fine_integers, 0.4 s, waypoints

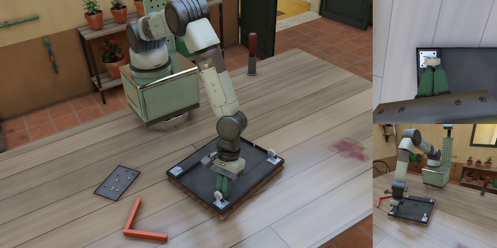R 546 -67 57, 12 -25 -96, -92 -40 -1, 6. Camera 1191 -469 869, -73 35 -58, 48 87 -9
54645,-6702,5733,24879,-16287,3568,599

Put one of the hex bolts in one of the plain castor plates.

54629,-6712,5478,24809,-16469,3606,1999
